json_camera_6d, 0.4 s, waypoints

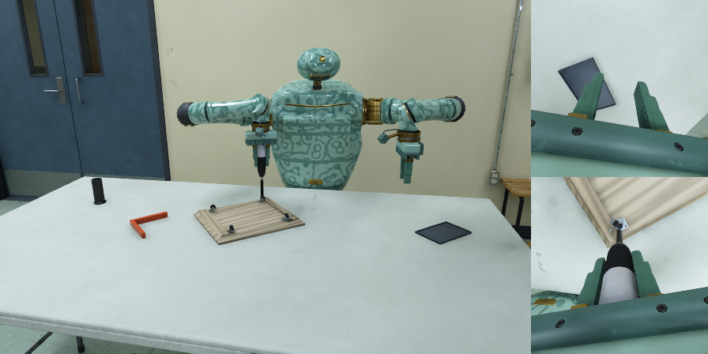R -15 -52 1516, 2 96 29, -98 7 -17, 31. L 451 1 1313, 3 95 30, 8 -30 95, 40. Base. Camera 578, -2 -95 -30
{"right": {"position": [-0.015, -0.052, 1.516], "rotation": [0.178, 0.281, -0.943, -0.984, 0.066, -0.166], "gripper": 0.031}, "left": {"position": [0.451, 0.001, 1.313], "rotation": [-0.996, 0.004, 0.086, 0.081, -0.297, 0.951], "gripper": 0.040}, "base": [0.000, 0.000, 0.000]}

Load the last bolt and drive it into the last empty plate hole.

{"right": {"position": [-0.014, -0.050, 1.518], "rotation": [0.178, 0.282, -0.943, -0.984, 0.066, -0.166], "gripper": 0.001}, "left": {"position": [0.451, 0.001, 1.313], "rotation": [-0.996, 0.004, 0.086, 0.081, -0.297, 0.952], "gripper": 0.040}, "base": [0.000, 0.000, 0.000]}
